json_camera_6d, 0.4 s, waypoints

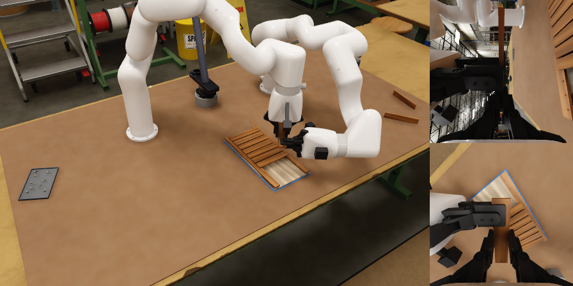R 220 -45 1198, 0 78 63, -100 -5 7, 24. L 235 0 1179, -100 -4 6, 1 77 63, 4. Camera 900, -1 -77 -64
{"right": {"position": [0.220, -0.045, 1.198], "rotation": [-0.081, 0.627, -0.775, -0.997, -0.048, 0.066], "gripper": 0.024}, "left": {"position": [0.235, 0.000, 1.179], "rotation": [0.071, -0.633, 0.771, 0.005, 0.773, 0.634], "gripper": 0.004}}

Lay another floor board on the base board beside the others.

{"right": {"position": [0.220, -0.045, 1.197], "rotation": [-0.080, 0.634, -0.769, -0.997, -0.047, 0.066], "gripper": 0.018}, "left": {"position": [0.235, 0.000, 1.178], "rotation": [0.070, -0.632, 0.772, 0.015, 0.774, 0.633], "gripper": 0.020}}
